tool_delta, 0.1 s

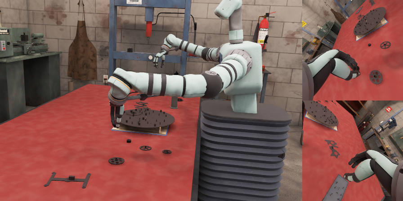R 70 268 2025, 0 100 0, -82 0 -58, 27, tips 13 20 105, 20 59 106, 5 59 105. L -107 349 999, 0 100 2, 37 1 -93, 15, tips 13 -27 104, 20 -54 105, 6 -54 105. Base. Camera 501, 1 25 97, 100 -5 0

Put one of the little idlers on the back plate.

R500500500500500500501t500500500i500500500m500500500 L504493501500500500496t500498500i501502499m500502499
